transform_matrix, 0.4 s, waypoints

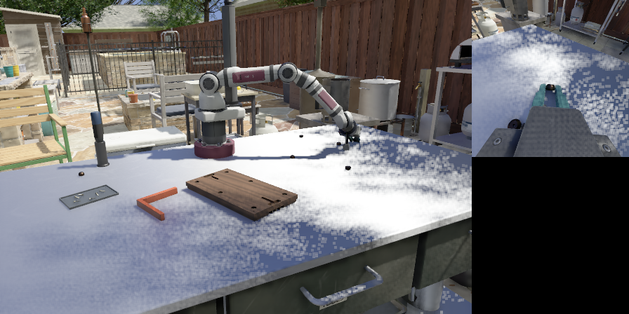R 164 597 14, -49 69 -53, 82 58 0, 19. Camera 1343 -471 444, -88 37 -31, 40 92 -3
matrix: -0.306 0.816 -0.491 0.164 0.434 0.578 0.691 0.597 0.847 -0.001 -0.531 0.014; gripper: 0.019

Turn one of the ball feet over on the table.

matrix: -0.306 0.817 -0.489 0.164 0.435 0.577 0.691 0.597 0.847 -0.002 -0.532 0.013; gripper: 0.034
